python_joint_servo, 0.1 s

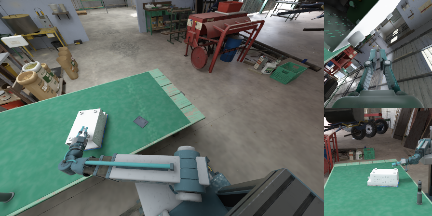R joints -58 82 45 44 -82 -69 -46, 560 408 192, 96 -22 -18, 28 73 63, 6. Torso joints 580. Base. Head -28 50. Camera 23 133 806, 57 -31 -76, -47 -88 0
arm.servo_j([-1.005, 1.432, 0.045, 0.044, -1.425, -1.207, -0.799])
arm.gripper.move(0.006)
torso.move(0.580)
base.move(0.000, 0.000, 0.000)
head.move(-0.493, 0.865)

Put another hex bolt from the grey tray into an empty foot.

arm.servo_j([-1.015, 1.404, 0.043, 0.042, -1.526, -1.114, -0.890])
arm.gripper.move(0.000)
